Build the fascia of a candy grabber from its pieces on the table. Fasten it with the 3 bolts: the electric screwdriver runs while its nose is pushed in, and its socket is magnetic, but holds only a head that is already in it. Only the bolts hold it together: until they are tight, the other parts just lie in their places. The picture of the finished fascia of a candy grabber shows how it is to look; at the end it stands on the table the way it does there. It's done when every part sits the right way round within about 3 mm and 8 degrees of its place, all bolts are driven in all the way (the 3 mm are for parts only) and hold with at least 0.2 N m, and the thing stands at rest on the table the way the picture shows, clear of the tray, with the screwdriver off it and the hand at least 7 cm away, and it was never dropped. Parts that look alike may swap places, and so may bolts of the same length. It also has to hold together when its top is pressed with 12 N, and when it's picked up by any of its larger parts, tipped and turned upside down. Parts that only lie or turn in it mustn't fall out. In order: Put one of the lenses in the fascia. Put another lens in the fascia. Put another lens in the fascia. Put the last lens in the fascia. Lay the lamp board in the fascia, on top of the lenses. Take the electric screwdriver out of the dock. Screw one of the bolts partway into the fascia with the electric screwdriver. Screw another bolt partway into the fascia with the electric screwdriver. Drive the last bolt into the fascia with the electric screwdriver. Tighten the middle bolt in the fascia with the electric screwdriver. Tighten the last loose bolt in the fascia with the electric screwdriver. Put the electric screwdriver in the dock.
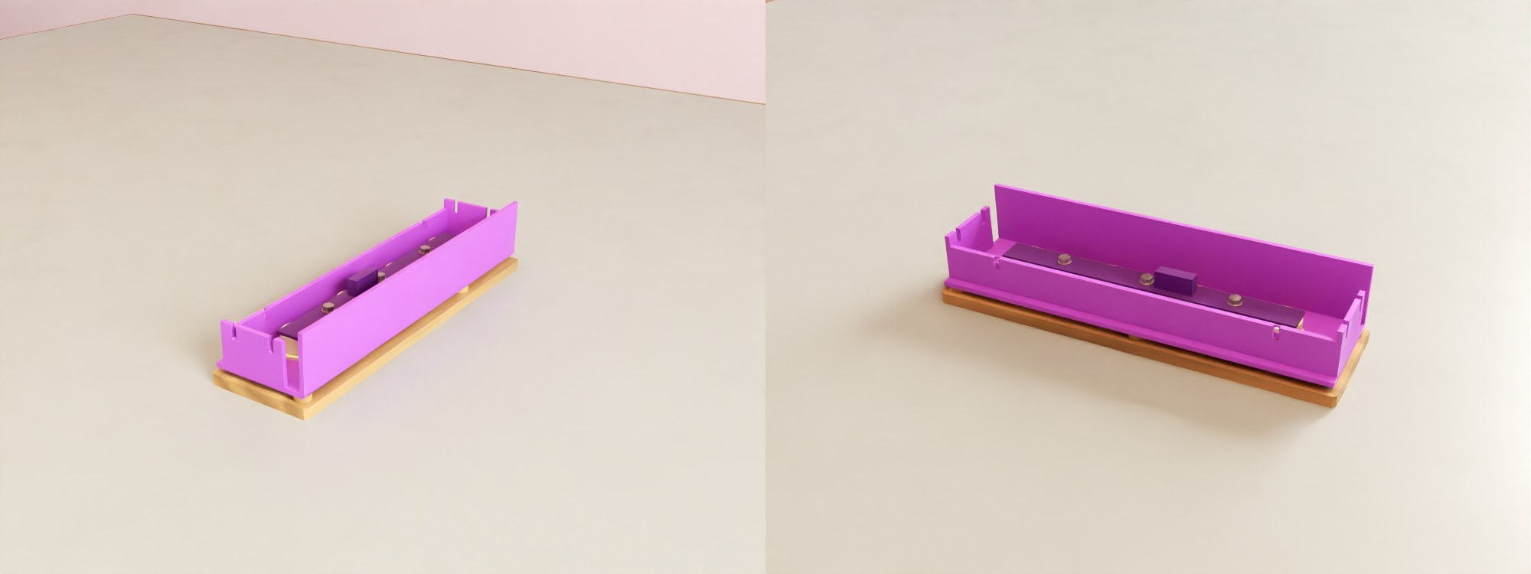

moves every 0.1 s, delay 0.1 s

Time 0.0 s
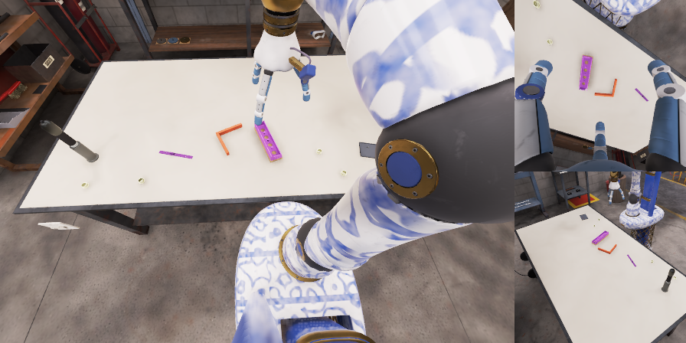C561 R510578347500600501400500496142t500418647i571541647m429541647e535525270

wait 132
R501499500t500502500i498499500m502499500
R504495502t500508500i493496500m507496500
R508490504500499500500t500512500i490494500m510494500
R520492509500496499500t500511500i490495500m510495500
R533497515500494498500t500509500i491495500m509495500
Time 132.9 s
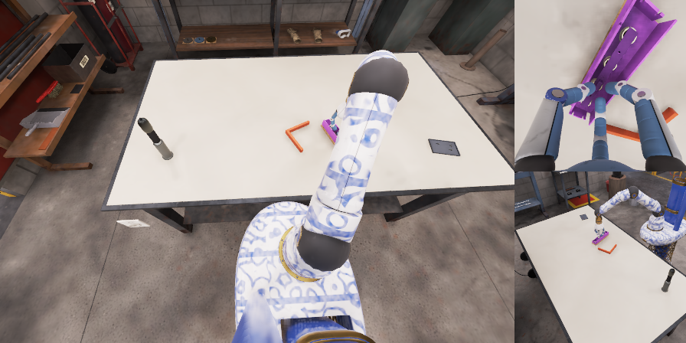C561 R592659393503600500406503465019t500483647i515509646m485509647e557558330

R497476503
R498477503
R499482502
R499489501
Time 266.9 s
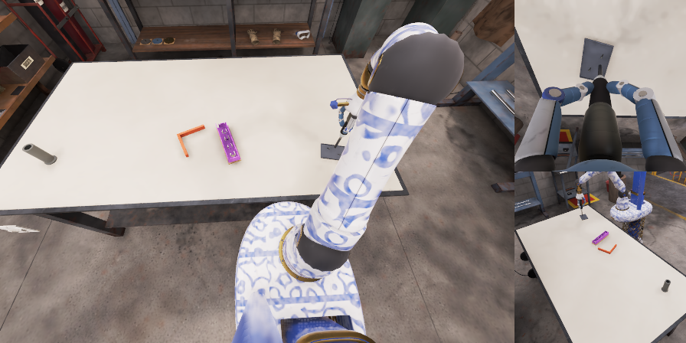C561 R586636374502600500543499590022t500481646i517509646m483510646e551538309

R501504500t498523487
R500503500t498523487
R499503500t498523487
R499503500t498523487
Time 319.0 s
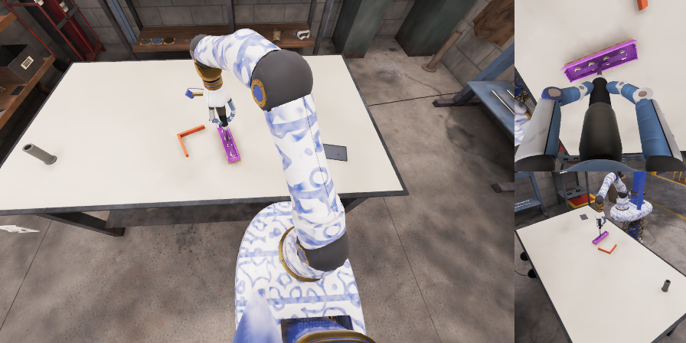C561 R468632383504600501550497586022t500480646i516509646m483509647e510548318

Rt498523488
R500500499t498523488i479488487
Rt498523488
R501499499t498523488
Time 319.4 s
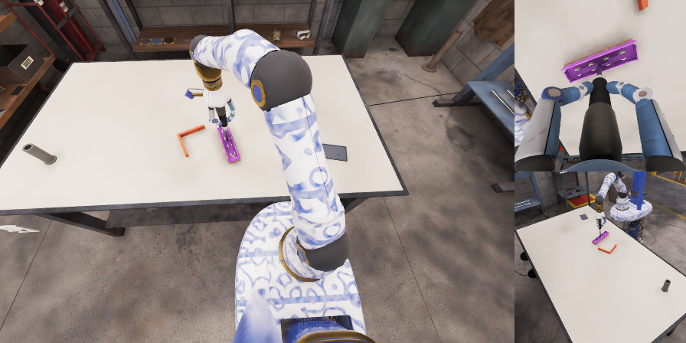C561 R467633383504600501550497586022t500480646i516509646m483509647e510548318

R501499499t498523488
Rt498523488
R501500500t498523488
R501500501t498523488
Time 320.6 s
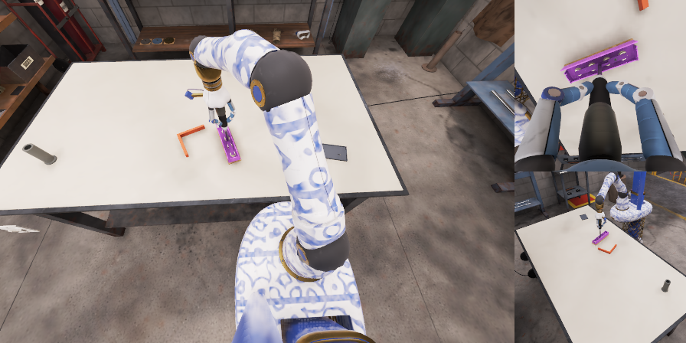C561 R467633383504600502550497586022t500480646i516509646m483509647e510548318

R501500500t498523488
Rt498523488
Rt498523488
Rt498523488
Rt498523488
Rt498523488e488501494
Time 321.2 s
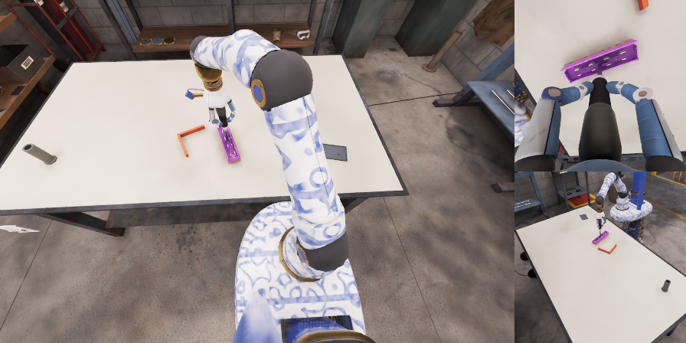C561 R468633383503600502550497586022t500480646i516509646m483509647e510548318

Rt498523488
R499499500t498522488m529480478
Rt498523488m528480479
Rt498523488
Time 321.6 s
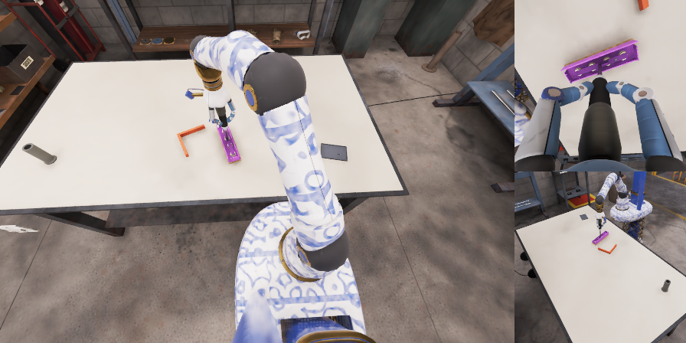C561 R467633383504600502550497586022t500480646i516509646m483509647e507548316

Rt498523488m528480478
Rt498523488
Rt498523488
Rt498523488
Rt498523488
Rt498523488
Rt498523488
Rt498523488
Rt498523488
Rt498523488
Rt498523488
Rt498523488
Rt498523488
Rt498523488
Rt498523488
Rt498523488
Rt498523488i478489487
Rt498523488
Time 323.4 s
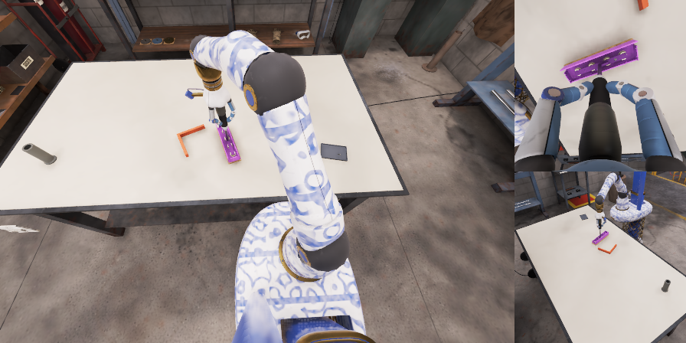C561 R467633383504600501550497586022t500480646i516509646m483509647e507548316

Rt498523488
Rt498523488
Rt498523488
Rt498523488
Rt498523488
Rt498523488
Rt498523488
Rt498523488
Rt498523488
Rt498523488
Rt498523488m528480479
Rt498523488i478488487
Rt498523488
Rt498523488
Rt498523488
Rt498523488
Rt498523488
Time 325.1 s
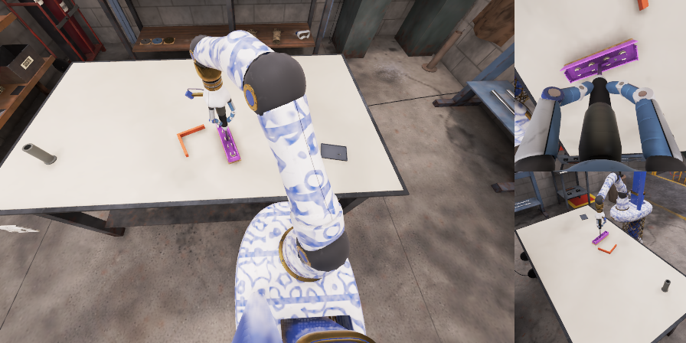C561 R467633383504600502550497586022t500480646i516509646m483509647e507548316

Rt498523488
Rt498523488
Rt498523488
Rt498523488
R500500500t498523488
R500501500t498523488
R500503500t498523488
R500504500t498523488
R500504500t498522488
R500504500t498522489
Rt498523488
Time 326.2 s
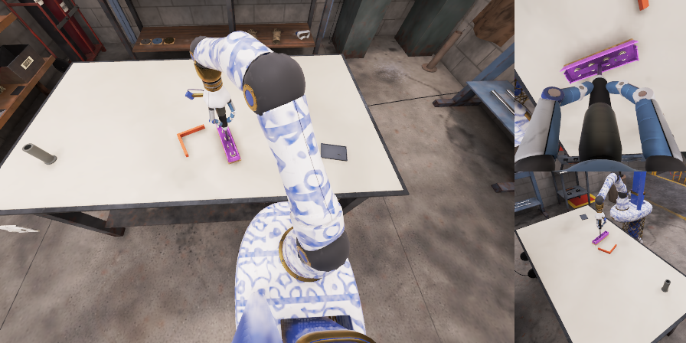C561 R467633383504600502550497586022t500480646i516509646m483509647e507548316

Rt498523488
R500503500t498523488
Rt498522488
Rt498522489
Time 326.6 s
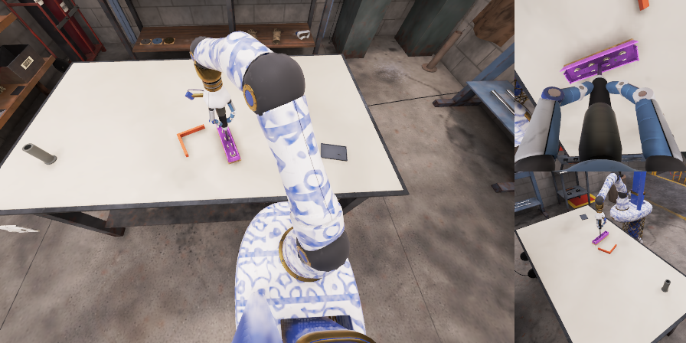C561 R467634383504600502550497586022t500480646i516509646m483509647e507548316

R500503500t498523488
Rt498523488
Rt498523488
Rt498522488
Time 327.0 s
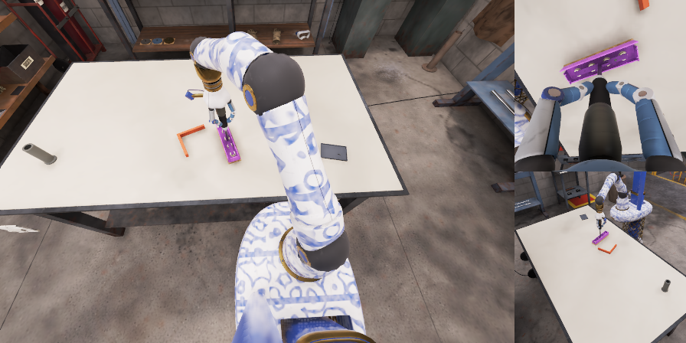C561 R467634383504600502550497586022t500480646i516509646m483509647e507548316

R500500500t498522488
R500498500t498523488
Rt498523488
Rt498523488
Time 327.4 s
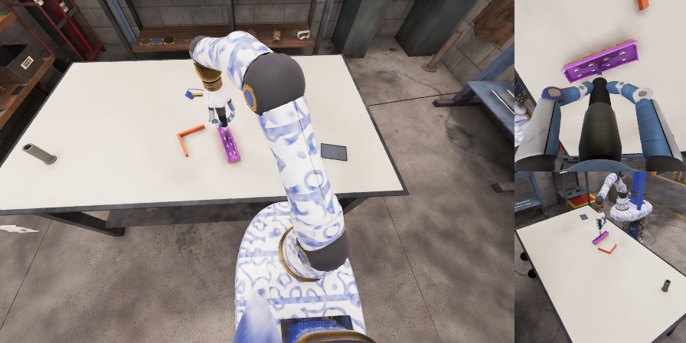C561 R467633383504600502550497586022t500480646i516509646m483509647e507548316

Rt498523488m528481479
Rt498523488
Rt498523488
Rt498523488
Rt498523488
Rt498523488
Rt498523488
Rt498523488
Rt498523488
Rt498523488
Rt498523488
Rt498523488
Rt498523488
Rt498523488
Rt498523488
Rt498523488
Rt498523488
Rt498523488
Rt498523488
Rt498523488
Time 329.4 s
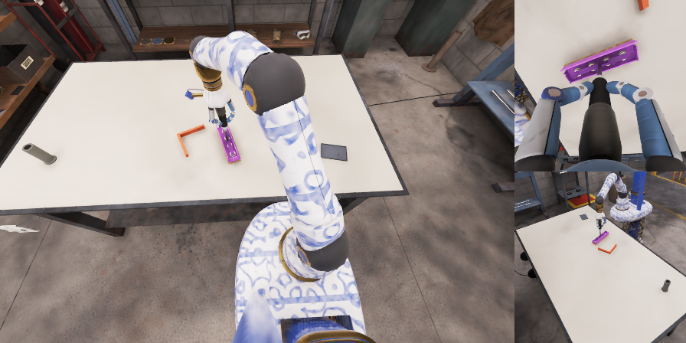C561 R467633383504600501550497586022t500480646i516509646m483509647e507548316

Rt498523488
Rt498523488
Rt498523488
Rt498523488
Rt498523488
Rt498523488
Rt498523488
Rt498523488
Rt498523488
Rt498523488
Rt498523488
Rt498523488
Rt498523488
Rt498523488
Rt498523488
Rt498523488
Rt498523488
Rt498523488
Rt498523488
Rt498523488
R506500499500500505500t498523488
R514501498501500511500t498523488
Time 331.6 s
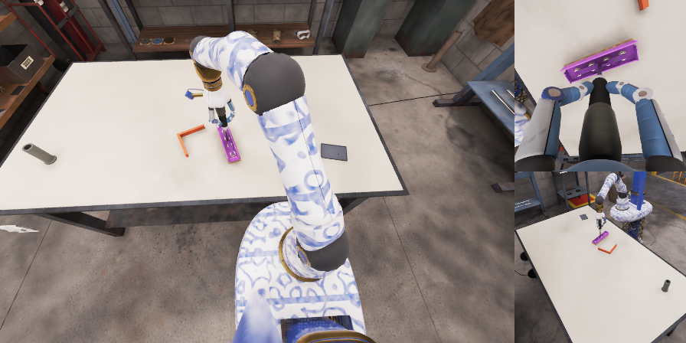C561 R467633383504600501550497586022t500480646i516509646m483509647e507548316

R520501498502500515500t498523488
R521503497502500517500t498523488
R522504497502500518500t498522489m529480478
R522505498502500517500t498522488m528480478
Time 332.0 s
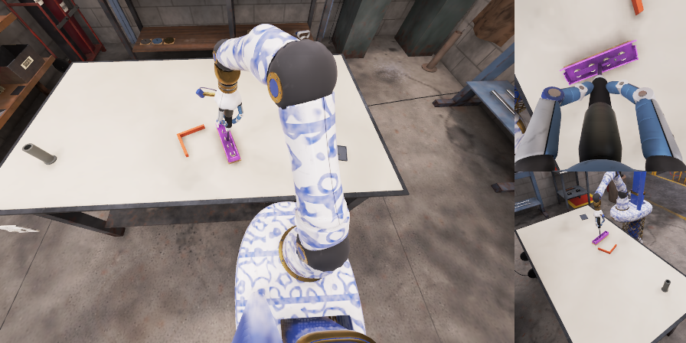C561 R475634382481598504550506586022t500480646i516509646m483509647e521540312

R521507498501500517500t498523488m528480479
R519508498501500517500t498522488m528480478
R514505499501500512500t498523488
R506500500t498522488
